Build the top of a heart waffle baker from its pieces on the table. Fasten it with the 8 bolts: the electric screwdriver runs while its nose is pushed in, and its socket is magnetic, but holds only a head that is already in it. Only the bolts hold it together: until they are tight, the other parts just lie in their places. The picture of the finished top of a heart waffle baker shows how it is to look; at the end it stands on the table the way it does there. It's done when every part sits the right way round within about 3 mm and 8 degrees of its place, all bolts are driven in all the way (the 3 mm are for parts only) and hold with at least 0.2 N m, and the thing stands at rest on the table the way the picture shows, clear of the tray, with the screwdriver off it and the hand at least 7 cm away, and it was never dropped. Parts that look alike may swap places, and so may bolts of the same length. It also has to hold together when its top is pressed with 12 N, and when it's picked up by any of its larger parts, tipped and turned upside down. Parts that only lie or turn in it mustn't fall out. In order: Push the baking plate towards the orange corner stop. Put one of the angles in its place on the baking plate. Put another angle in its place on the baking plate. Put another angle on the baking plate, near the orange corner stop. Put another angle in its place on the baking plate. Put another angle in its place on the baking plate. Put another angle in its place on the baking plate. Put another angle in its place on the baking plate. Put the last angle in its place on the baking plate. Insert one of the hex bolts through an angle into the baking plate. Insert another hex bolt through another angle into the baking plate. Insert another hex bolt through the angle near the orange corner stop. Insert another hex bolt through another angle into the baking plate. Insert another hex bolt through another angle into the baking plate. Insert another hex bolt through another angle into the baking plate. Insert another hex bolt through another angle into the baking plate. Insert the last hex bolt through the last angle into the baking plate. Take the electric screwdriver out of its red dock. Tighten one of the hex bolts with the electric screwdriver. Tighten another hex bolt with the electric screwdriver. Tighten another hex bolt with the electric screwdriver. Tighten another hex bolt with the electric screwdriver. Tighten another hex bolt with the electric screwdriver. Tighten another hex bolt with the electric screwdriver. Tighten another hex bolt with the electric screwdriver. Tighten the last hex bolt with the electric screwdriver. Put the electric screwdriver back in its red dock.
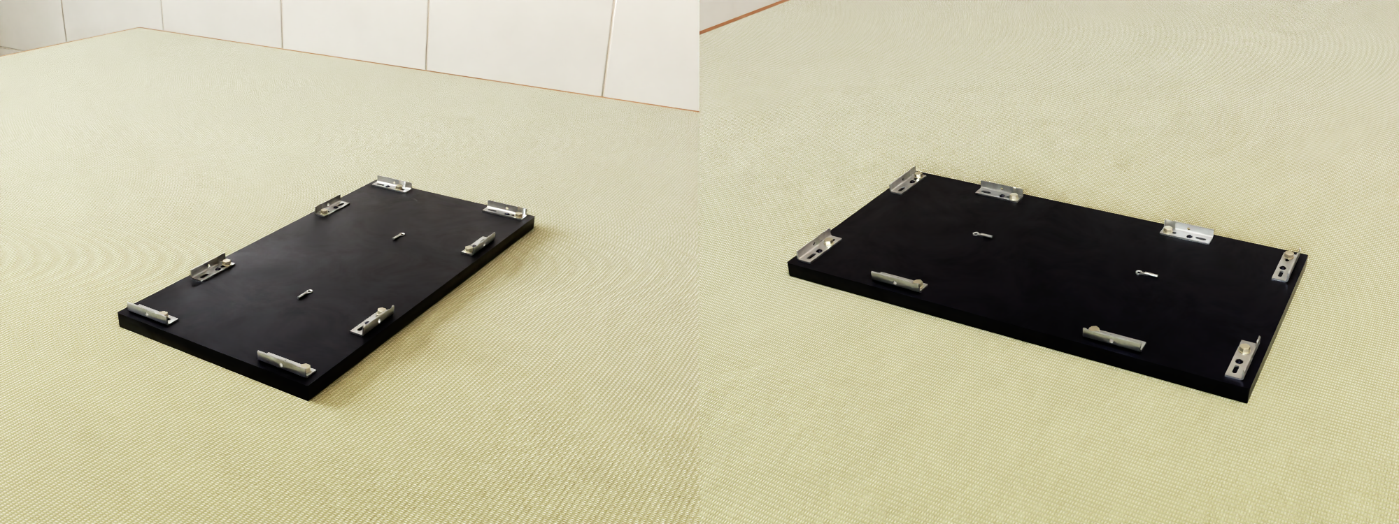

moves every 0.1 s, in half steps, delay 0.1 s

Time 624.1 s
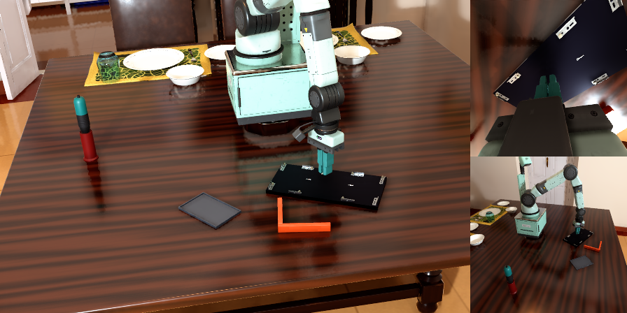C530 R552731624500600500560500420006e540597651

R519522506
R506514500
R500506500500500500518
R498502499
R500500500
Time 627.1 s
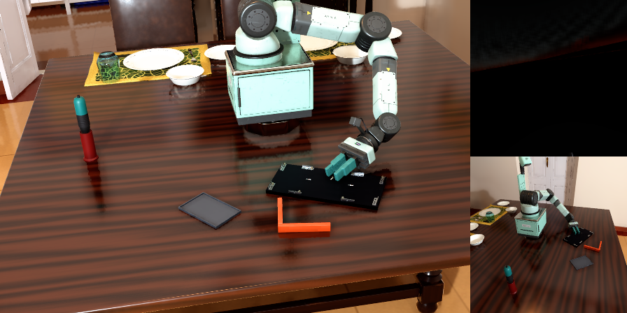C530 R553732623424529443560500420024e599662719

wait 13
R500500500500500500476
hold
hold
hold
hold
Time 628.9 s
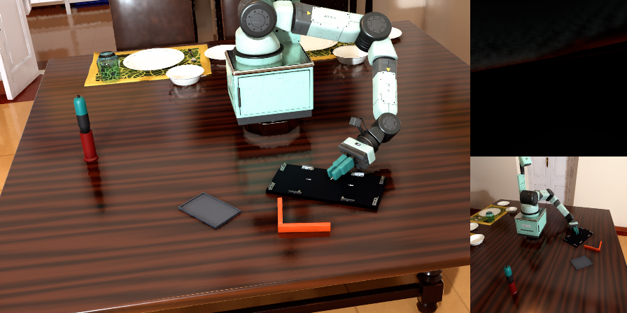C530 R553732623424530443560500420007e599662719

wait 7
R500496500
R500488500
R500476500504500495500
R498462499510500487500
R497462497520500471500e509392473
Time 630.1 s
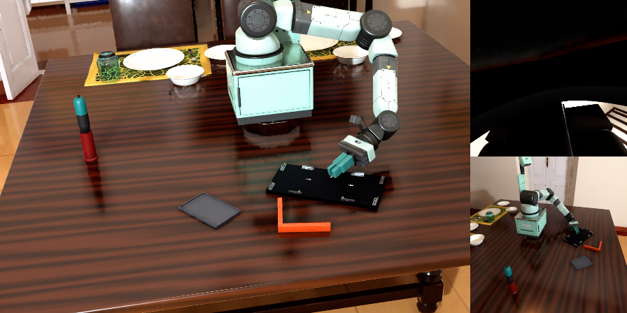C530 R553729623424533443560500420006e600655719

R493478495533500455500
R493492491544504440500
R500500485548512433500e419306331
R512500477546522430500e381334320
R523502464540532428500e363382332
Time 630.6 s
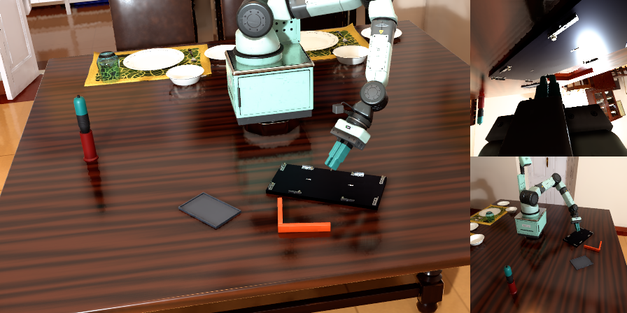C530 R552725621449579467555500417006e587611687

R536504454533542429500
R549506442525556432500
R562504432517568438500e389502397
R569504431509572456500
R570502433503572475500
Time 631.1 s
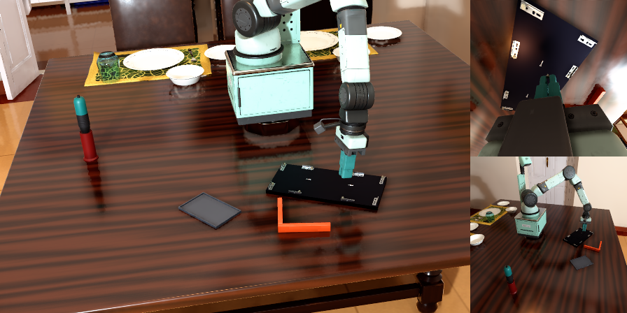C530 R564725606498600498509499400006e559604657

R563502446500562489500
R553502454500552496500
R535502471501534498500
R518504483500518500500
R509506493498508499500
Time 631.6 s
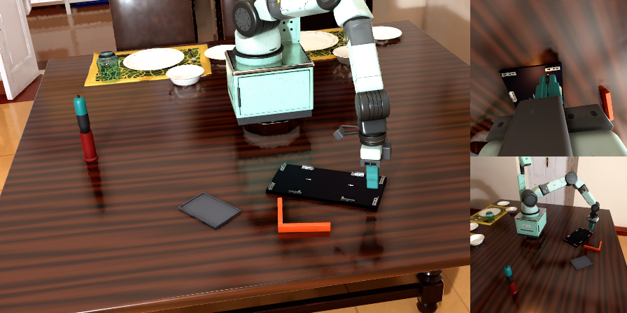C530 R577725594505600499464500407006e563614656

R503508499
hold
hold
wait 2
R500502500
hold
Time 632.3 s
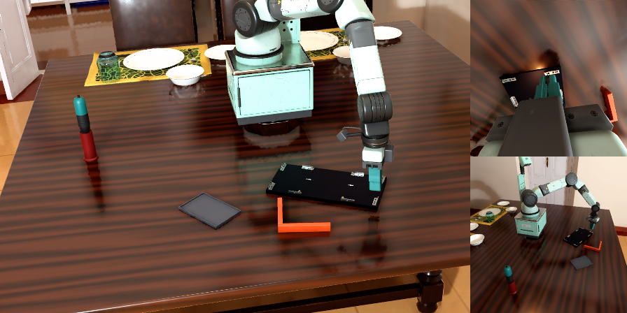C530 R578727594505600498462500407006e563614656

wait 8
R497500501
R495504502
R491510505
R488518508
R491524507
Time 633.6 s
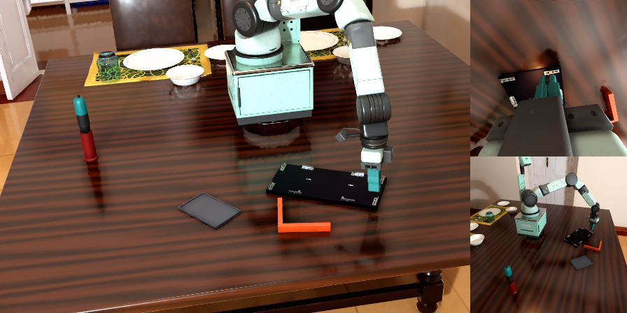C530 R576728595505600498462500407006e563615655

R496526500
R501520498
R500514500
R500508500
R498506499
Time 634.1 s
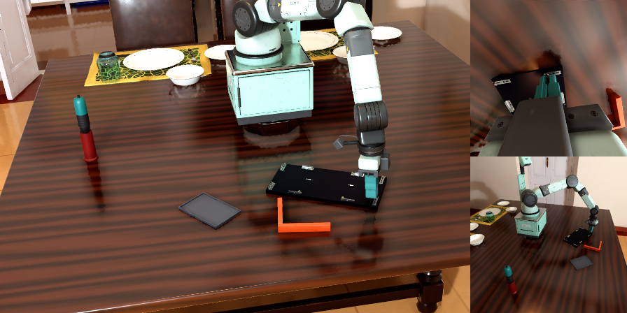C530 R575733595505600498462500407006e563618654

R500504500
R500504500
hold
hold
hold
hold
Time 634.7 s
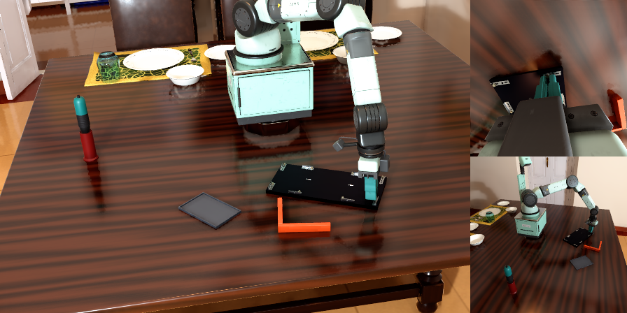C530 R575734595505600498462500407006e563618654

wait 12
R497502501
hold
hold
hold
R498498499
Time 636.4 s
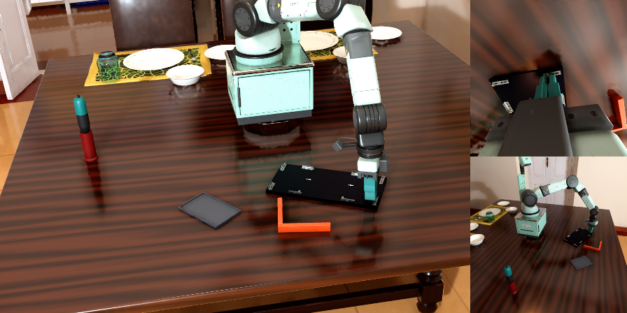C530 R575734595505600498462500407006e562618654

hold
R500500500
hold
R500502500
hold
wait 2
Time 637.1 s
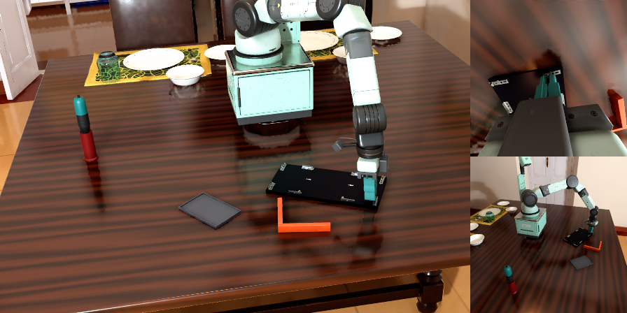C530 R575735595505600498462500407006e562618653

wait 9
R500502500
R500504500
R500504500
R502504501
R504504501
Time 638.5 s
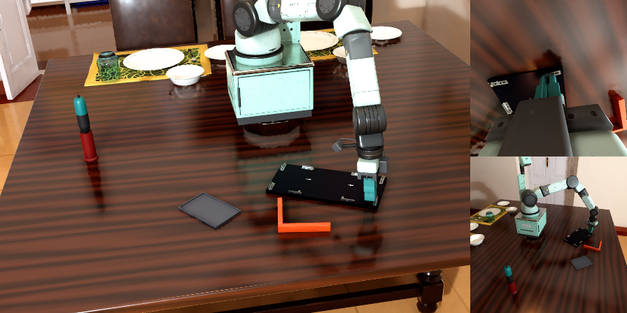C530 R575735595505600498462500407006e562619653

R504504501
hold
R501502503
R499502502
R497502501
Re506506502
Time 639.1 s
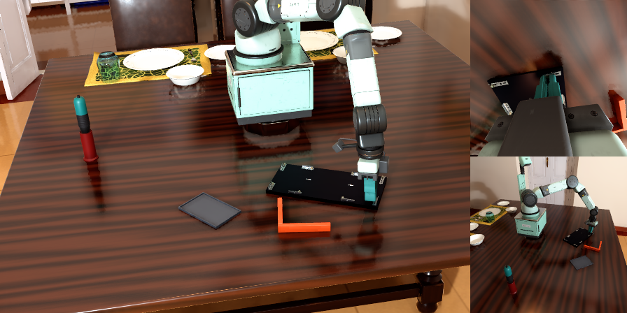C530 R575735595505600497462500407006e562619653

R496502500
hold
R496502499
R499502497
hold
R501504498
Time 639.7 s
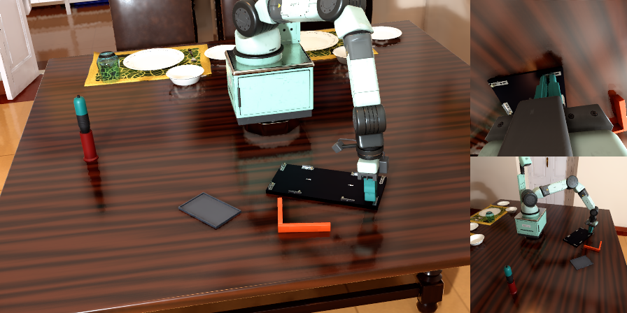C530 R575735595505600498463500407006e563619654

hold
hold
hold
hold
hold
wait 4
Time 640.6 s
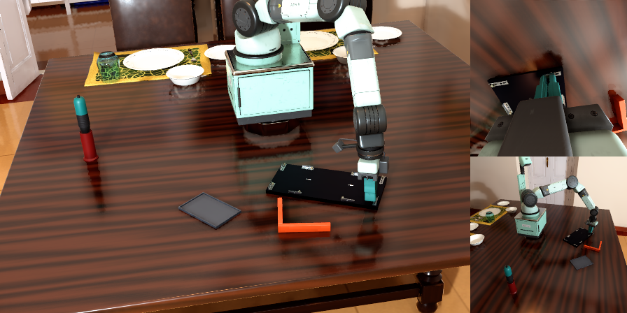C530 R575735595505600498463500407006e563620654

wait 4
R500502500
hold
R499500502500500500515
R499500502500500500505
hold
R500500500
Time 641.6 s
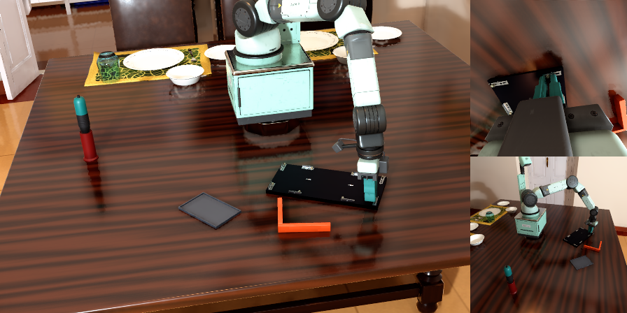C530 R575735595505600498462500407011e563619654

R501498498500500500509
hold
R500498500
hold
hold
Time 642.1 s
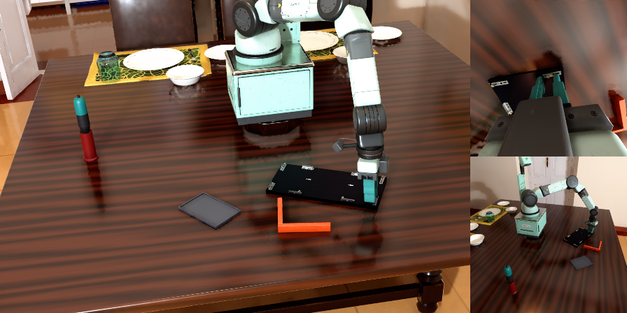C530 R575735595505600498462500407020e563619654

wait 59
R500496500
R500488500
R502466501
R502440501
R500420500
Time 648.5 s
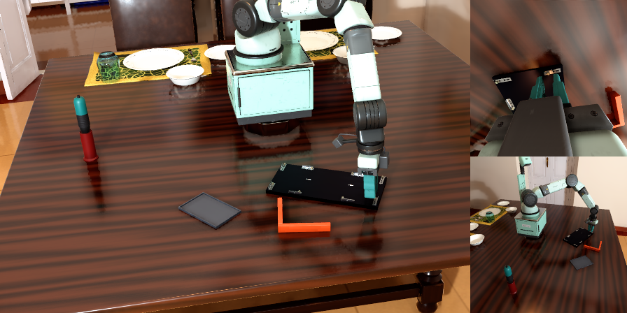C530 R575728595505600498463500407020e563614656

R498410499
R498410499
R499408502e497448529
R499410502
R500410500
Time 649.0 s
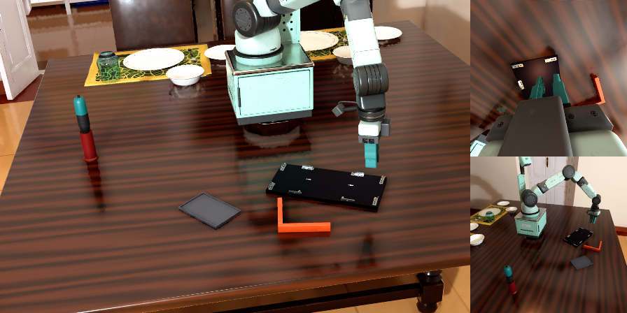C530 R575704596505600498463500407020e561598663

R499410497
R500408496502500501540
R497408497502502501540
R493410501500502500540
R480426511500502500537e486462529
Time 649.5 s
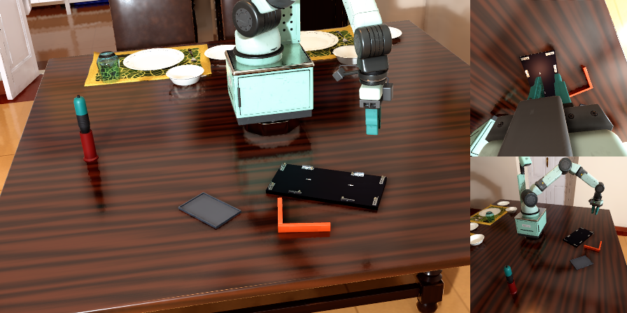C530 R574679595505600498462500408040e556587669

R463448517499504502500
R443474524501508503500
R422488533502512501500
R410498541502512501500
R404500545500514500500
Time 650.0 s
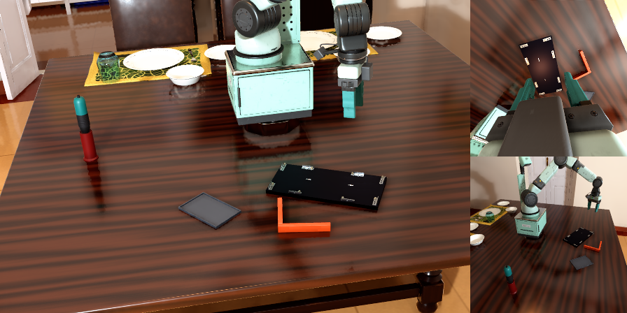C530 R557672603504600498454500411062e549576676

R405502544500514500500
R403500543502514501500e465468523
R400498544501514503500
R400498544501512503500
R396500544502514501500
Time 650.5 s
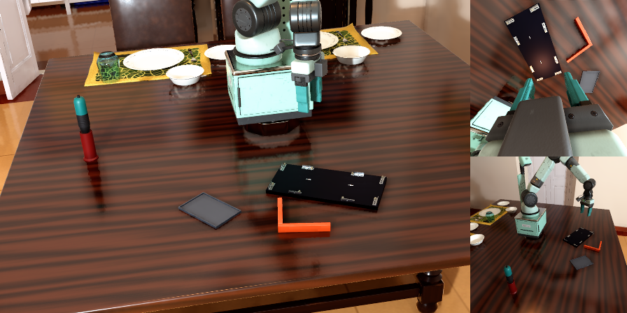C530 R531672614503600497444500417062e538567682

R398502545502514501500
R401502542499514502500
R402502540499514502500e466486510
R401500542502514501500
R400498546502514501500
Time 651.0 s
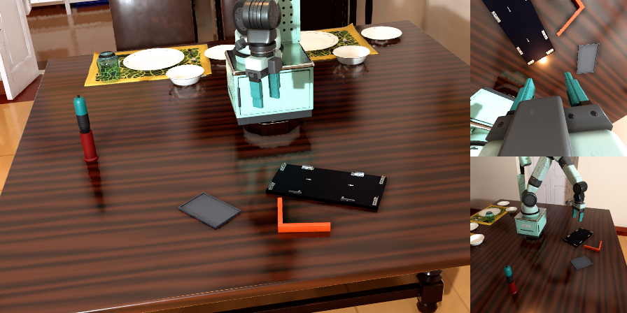C530 R505673625503600497433500425062e527562685

R398496545501514503500
R402498545501514503500
R402500545502514501500
R402500545502514501500e466500493
R400502544502514501500
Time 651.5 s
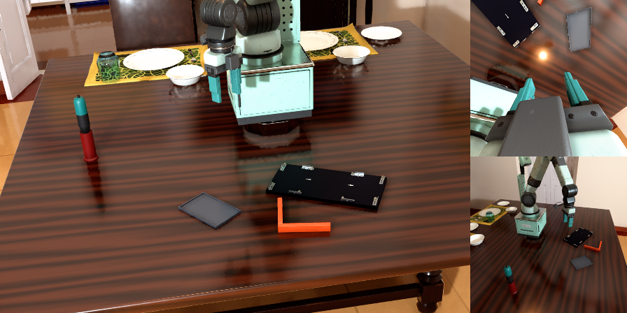C530 R478672637502600498424500435062e516560686

R401502542500514500500
R401500542499514502500
R403500543501514503500
R401500542502514501500e460514475
R399500541502514501500
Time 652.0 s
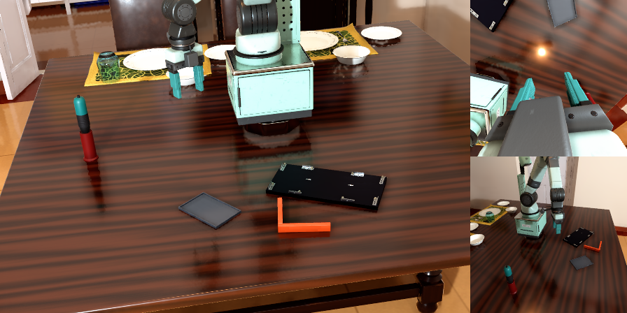C530 R452672648501600498417500445062e505562682

R398500543501514503500
R395498546499514502500
R400498544500512500500
R402500545502514501500e440526478
R402502545502514501500
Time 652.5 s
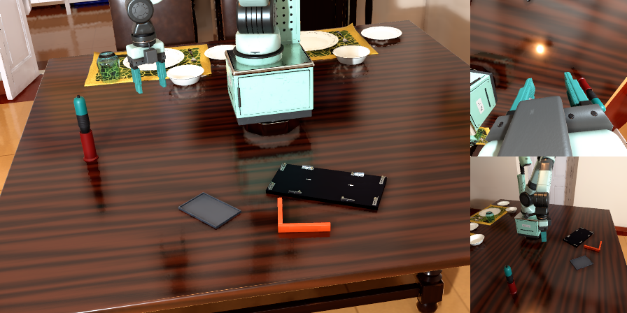C530 R424672660501600499410500456062e490568676

R404500545499514502500
R402500545499514502500e434534488
R401502542502514501500
R398502543502514501500
R397502542502514501500
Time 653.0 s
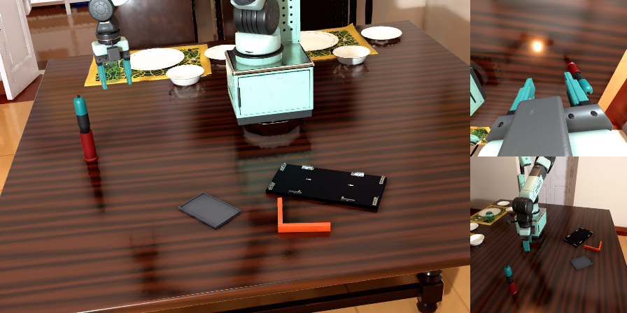C530 R398672672501600500405500468062e471577674

R398502543499514502500
R402502540499514502500
R414510536499512502500e430552513
R427522531502510501500
R450530523
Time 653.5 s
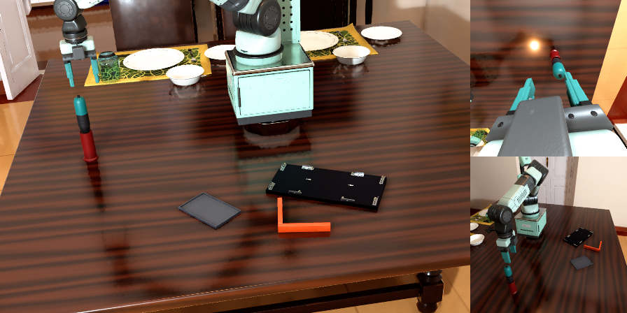C530 R374675682500600500402500479062e451590677

R471532512499504502500
R487524506
R497514501
R500506500
hold
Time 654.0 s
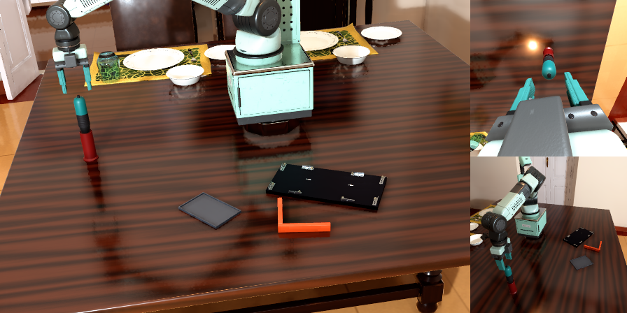C530 R370680684500600500402500481062e448594678

R500500500
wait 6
R500502500
R499504497
R499514497
R499524497
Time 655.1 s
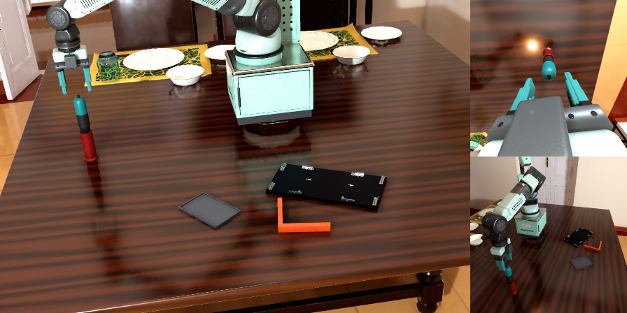C530 R370681683499600500402499481062e447595677

R500536500
R500542500
R500548500
R500548500
R500550500
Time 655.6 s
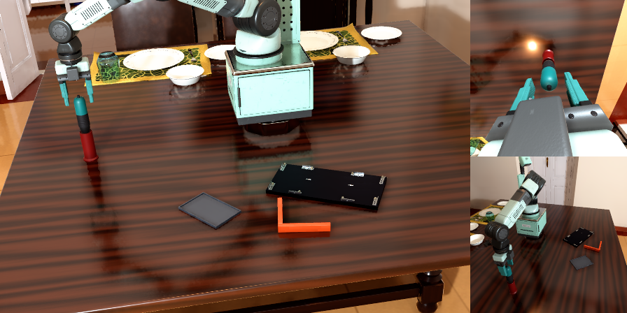C530 R370692683500600500402500481062e444600676

R500548500e489528489
R501542498
R501536498
R499524502
R499514502
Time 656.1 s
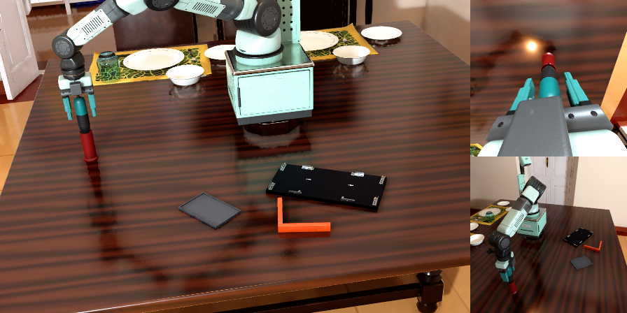C530 R370703683500600500402500481062e442605675

hold
hold
R500500500500500500460
R500500500500500500460
R500500500500500500460
R500500500500500500460
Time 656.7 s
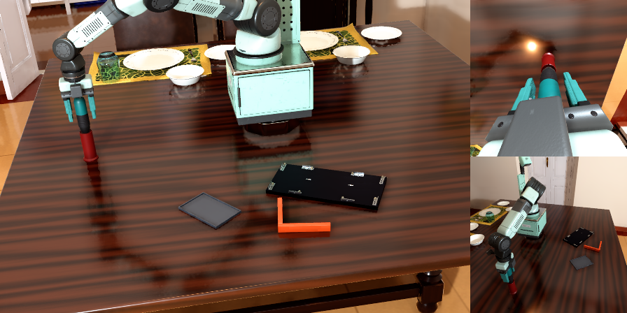C530 R370703683500600500402500481044e442606675

R500500500500500500460
R498500499500500500490
R500500500500500500490
R500500500500500500490
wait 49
R498496499
R498490499
R500468500
R503442499
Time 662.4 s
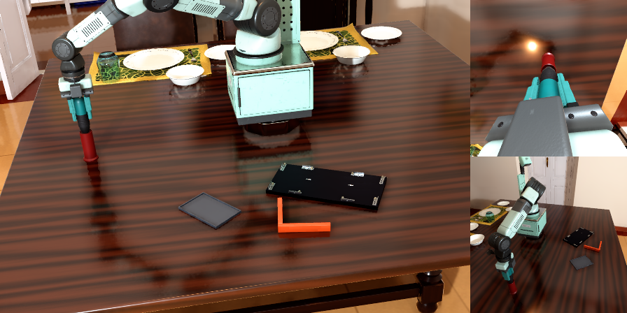C530 R370702683500600500402500481035e442604675

R503420499
R498410499
R496414500e519468506
R497436501
R503458499
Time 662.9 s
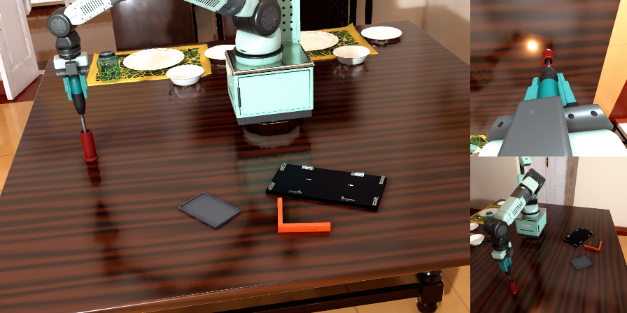C530 R370682683500600500402500481035e447595677

R510478497
R523492490
R544500481
R564500470
R580500461
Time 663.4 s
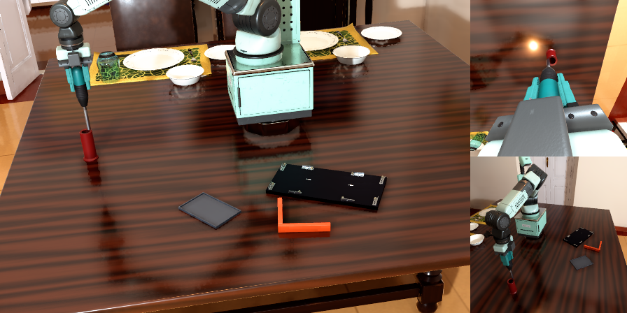C530 R377678680500600500402500481035e455589675

R591500457
R595500456e575462474
R595498456
R599496454
R596494455
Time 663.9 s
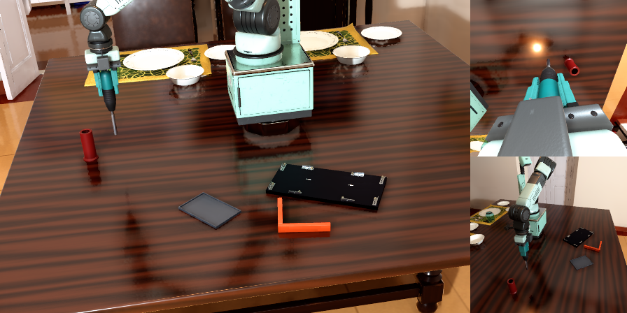C530 R401679669499600500402499481035e475578670

R595496456
R598498455e575474496
R600500454
R603502453
R602500455
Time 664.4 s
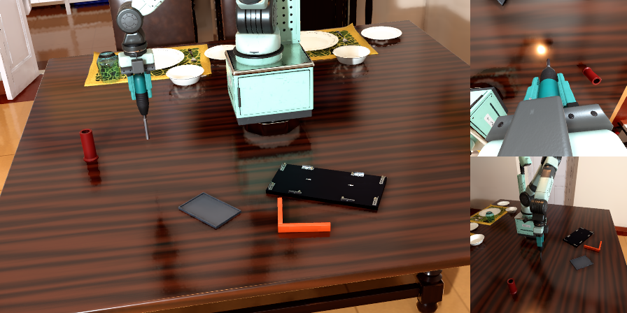C530 R428679657499600500402499481035e495571670

R599500458
R600498456e570486509
R600496454
R600496456
R596498455
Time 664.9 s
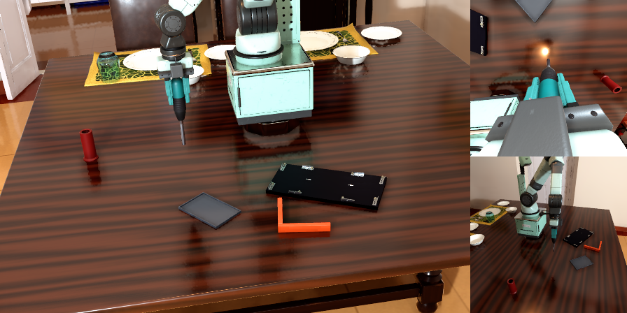C530 R455679645499600500402499481035e513567673

R596498450
R598498449e561504505
R599500452
R601508452
R600520456
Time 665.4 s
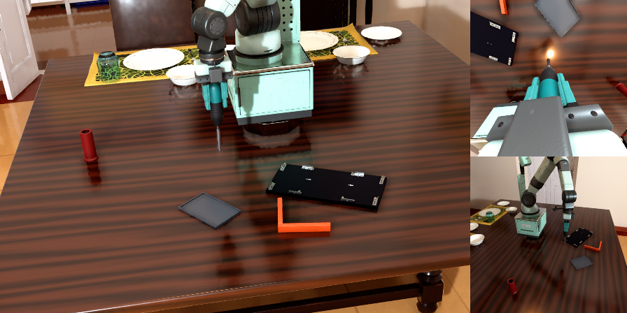C530 R481679633500600500402500481035e528568675

R596530459
R596538459e555532481
R584542463
R574548465
R549542475
